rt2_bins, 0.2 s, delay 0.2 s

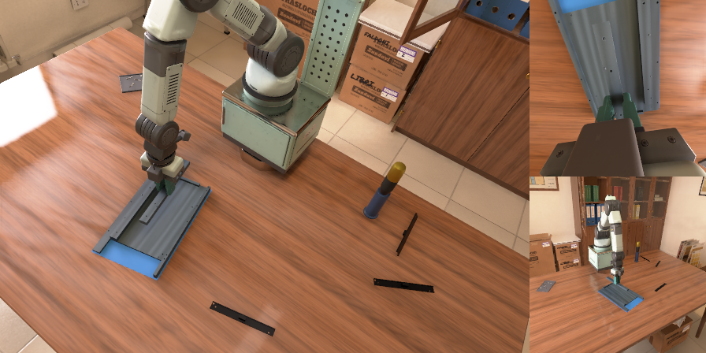R 377 -90 857, 0 0 -100, 24 -97 0, 20. Camera 781 397 1703, -56 -28 -78, -57 81 12

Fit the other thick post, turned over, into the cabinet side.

0 135 146 115 128 128 128 254
